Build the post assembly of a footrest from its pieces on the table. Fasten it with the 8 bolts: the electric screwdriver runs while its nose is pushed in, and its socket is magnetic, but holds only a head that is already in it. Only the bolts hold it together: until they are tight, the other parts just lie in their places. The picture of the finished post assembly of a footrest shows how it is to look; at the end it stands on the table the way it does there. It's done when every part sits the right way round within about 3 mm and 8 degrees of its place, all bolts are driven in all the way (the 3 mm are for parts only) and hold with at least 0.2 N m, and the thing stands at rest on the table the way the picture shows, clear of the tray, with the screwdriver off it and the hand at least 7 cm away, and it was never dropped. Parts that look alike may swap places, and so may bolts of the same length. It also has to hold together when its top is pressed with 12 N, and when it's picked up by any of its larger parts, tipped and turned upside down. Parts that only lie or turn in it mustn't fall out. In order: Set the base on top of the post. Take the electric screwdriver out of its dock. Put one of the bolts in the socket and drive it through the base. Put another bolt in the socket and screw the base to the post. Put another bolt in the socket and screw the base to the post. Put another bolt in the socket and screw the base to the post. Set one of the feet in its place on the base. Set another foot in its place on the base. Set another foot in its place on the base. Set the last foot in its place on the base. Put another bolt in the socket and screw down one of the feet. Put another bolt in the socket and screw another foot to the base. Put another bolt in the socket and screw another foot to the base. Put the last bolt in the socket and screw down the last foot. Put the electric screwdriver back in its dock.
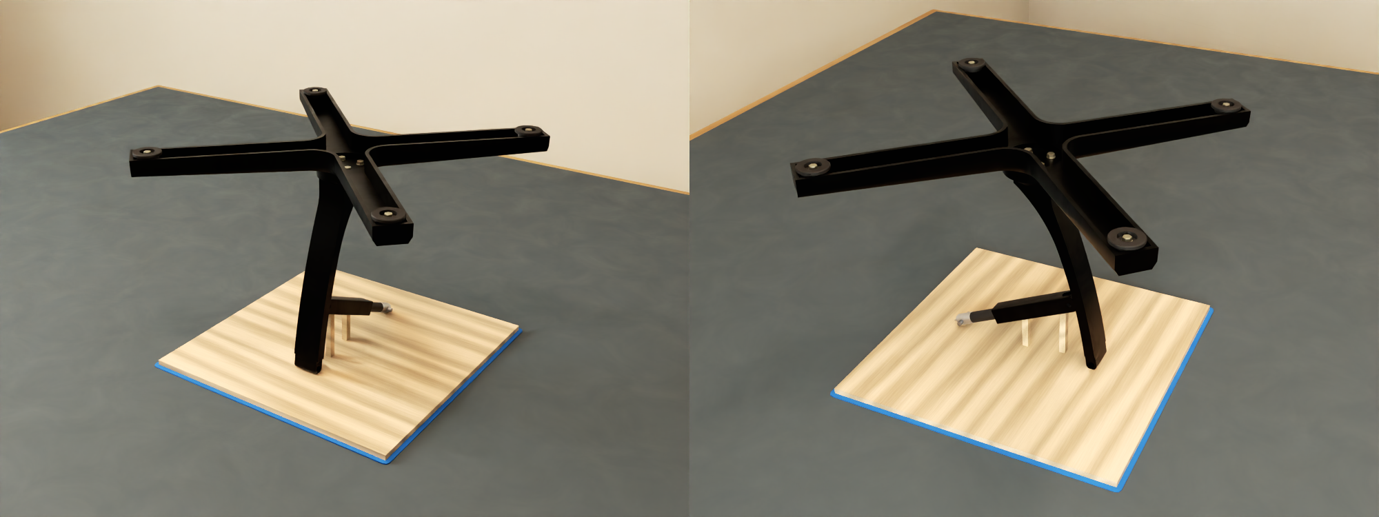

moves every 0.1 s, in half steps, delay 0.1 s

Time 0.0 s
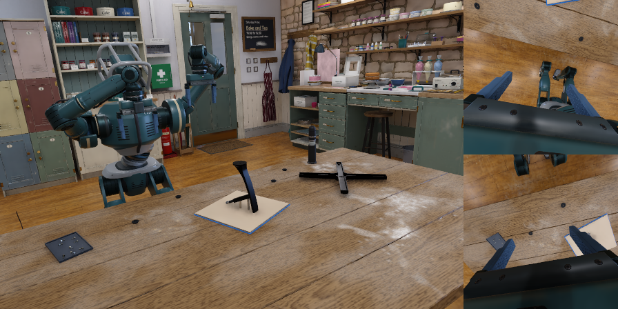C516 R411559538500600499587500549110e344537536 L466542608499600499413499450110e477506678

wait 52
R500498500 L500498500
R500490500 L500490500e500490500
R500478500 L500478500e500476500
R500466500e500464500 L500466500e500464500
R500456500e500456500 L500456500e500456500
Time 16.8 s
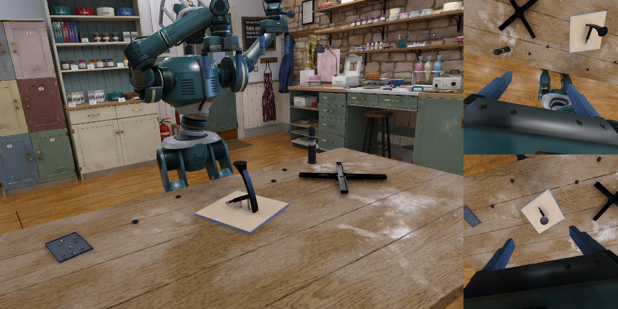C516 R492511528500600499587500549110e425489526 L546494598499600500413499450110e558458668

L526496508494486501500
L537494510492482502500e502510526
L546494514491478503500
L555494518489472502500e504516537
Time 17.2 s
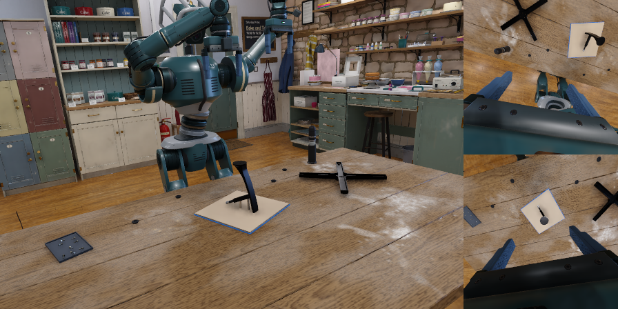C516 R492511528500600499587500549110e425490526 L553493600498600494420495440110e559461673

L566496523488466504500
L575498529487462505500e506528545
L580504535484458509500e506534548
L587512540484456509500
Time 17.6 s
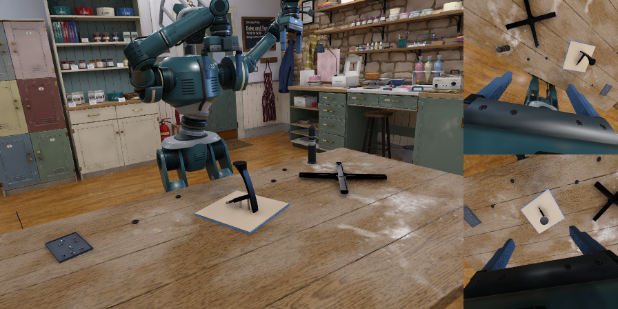C516 R492512528500600499587500549110e425490526 L568493606496599483440484422110e561467682

L589522544485454511500e513550548
L591532548487452515500e511552544
L589542546488452518500e513558541
L586556544489454519500
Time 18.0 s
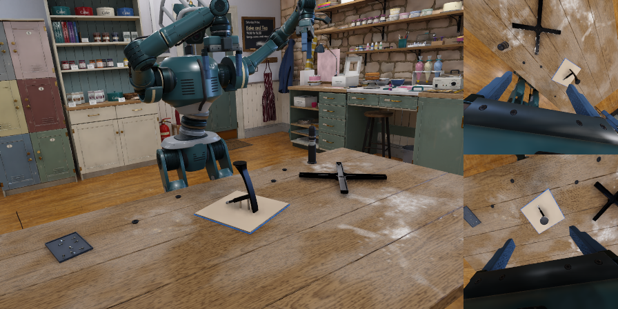C516 R491511528500600499587500549110e425489526 L586499615493596471472471409110e564479692

L582570539491454520500e519572525
L576582530493456524500
L567592519495460525500
L558602508499462526500e525578495
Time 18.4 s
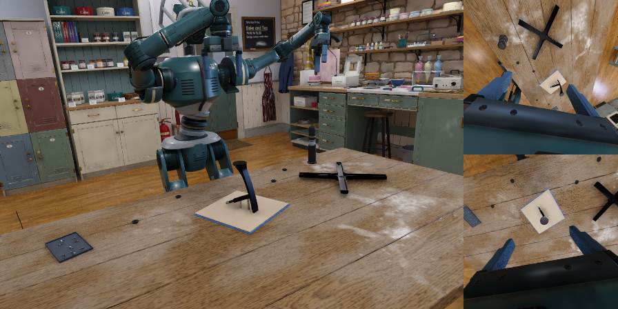C516 R492511528500600499587500549110e425490527 L602516622487592463507463407110e568495696

L548606494503466524500e527576485
L536610479506472523500e528572473
L524606465508476520500
L513604456512480518500e526560455
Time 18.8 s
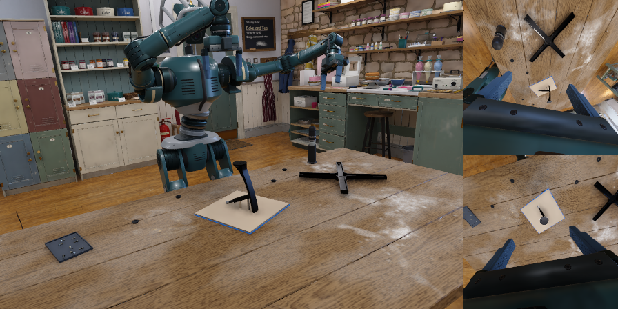C516 R492512528500600499587500549110e425490526 L610538618479590462533470410110e574510691

L507594447514484515500e526552445
Re500502500 L501586438517486511500e526542438
L497578433517488507500e522530435
L495566429519490504500e523522426
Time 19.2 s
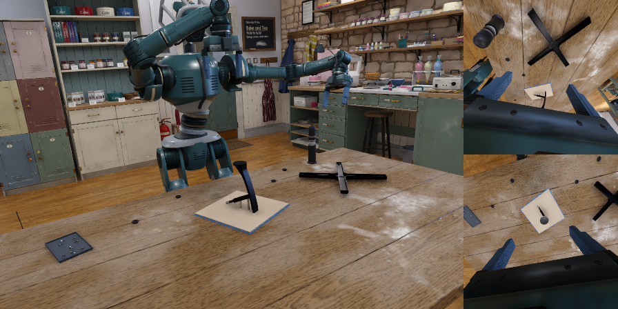C516 R491512528500600499587500549110e425490526 L610557606474592470544484412110e579520679

L494552428520494499500e519508426
L494544438519496494500e513504434
L496532442518496491500e510496436
L497522447518496488500
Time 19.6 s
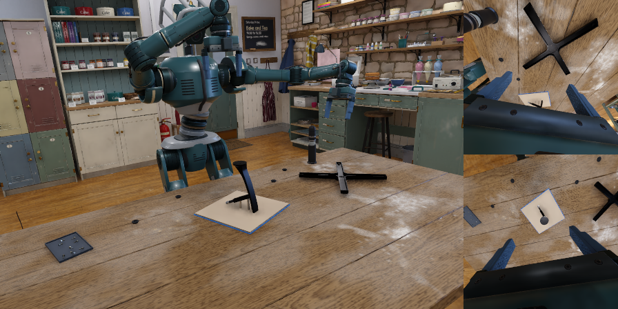C516 R492511528500600499587500549110e425490526 L609566592477596483547495412110e582521664

L501516452516496484500e504486445
Re500500500 L504510459514498483500
L506502463513498485500e502478455
L507500468512498486500
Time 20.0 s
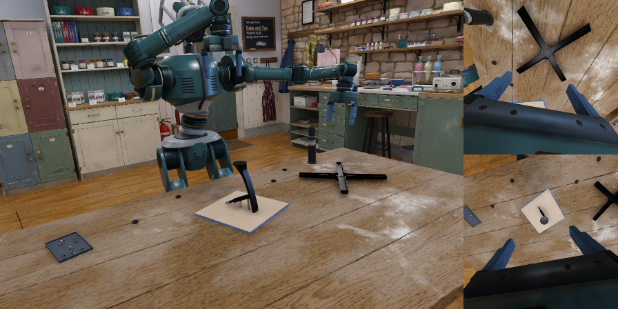C516 R491512528500600499587500549110e425490526 L609569583488599494549500413110e583519652

L511488473507496486500e499472470
L505494482506498487500
L506494485505498489500
L505498489506500492500e500490486
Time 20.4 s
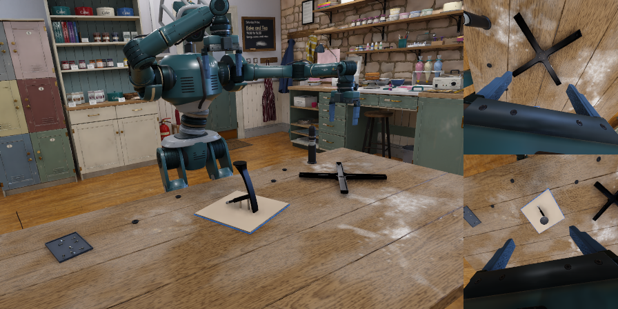C516 R491511528500600499587500549110e424489526 L611567578497600499550500414110e582515647

L505496493503500495500
hold
L500498500
hold
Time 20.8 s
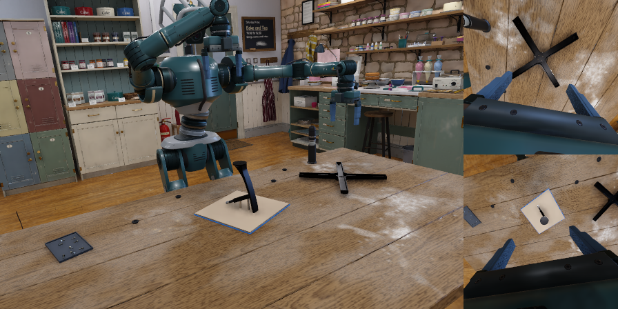C516 R492511528500600499587500549110e425490526 L611566577500600500550500414110e582514645

hold
hold
L500502500
L500512500
L500530500500500500474
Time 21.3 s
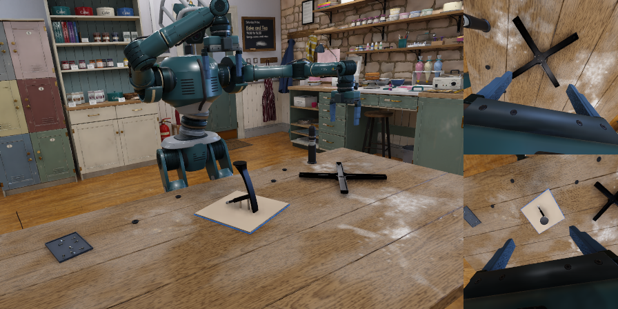C516 R492511528500600499587500549110e425490526 L611567577500600500550500414110e582514645

L500556500
L500580500
L500592500
L499598502
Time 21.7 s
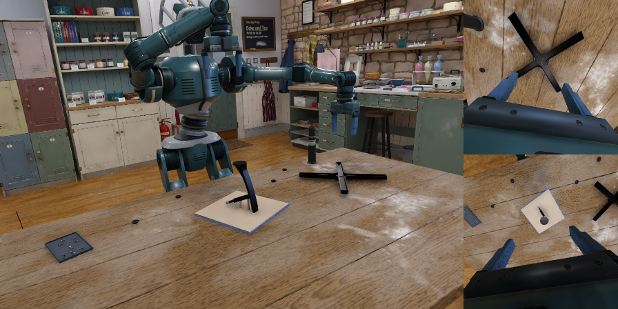C516 R492511528500600499587500549110e425490526 L611582577500600500550500414084e582519644

L499598502
L502598501
L503596499
L501596498
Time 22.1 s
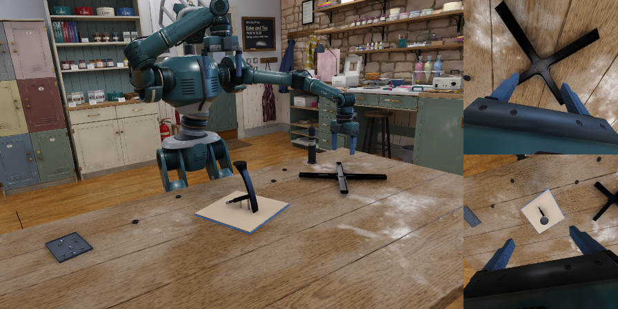C516 R492511528500600499587500549110e425490526 L611603578499600500551500414084e580528641

L500586500
L500570500
L500544500
L500524500
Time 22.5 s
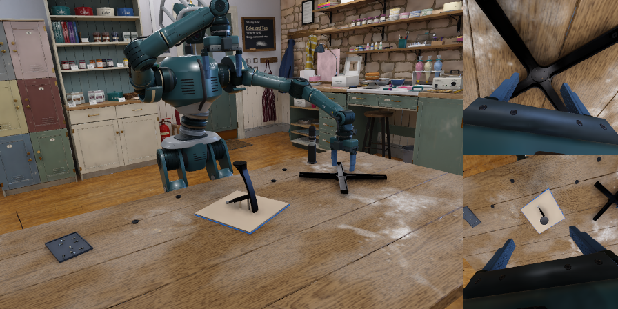C516 R492511528500600499587500549110e425490526 L611618577500600500551500414084e578535637

hold
hold
hold
hold
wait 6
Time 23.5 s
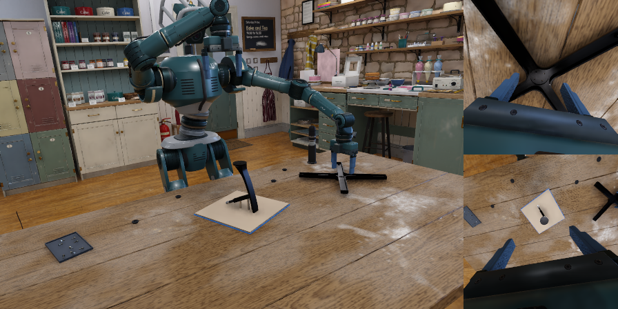C516 R492511528500600499587500549110e425490526 L612619578500600500551500414084e577535636

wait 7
L497502498
L494506498
L493516500
L494524501
L497528501
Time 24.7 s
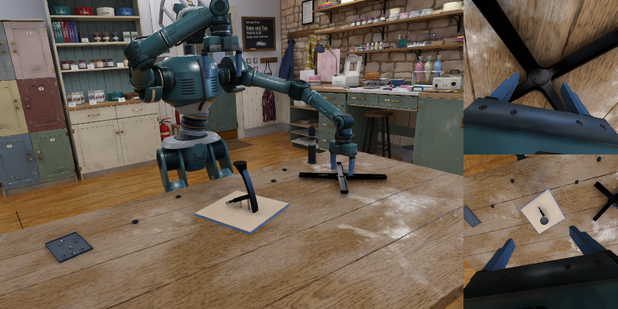C516 R492511528500600499587500549110e425490526 L610622578500600500551500414084e577537636

L500526500
L500520500
L500514500
L500508500
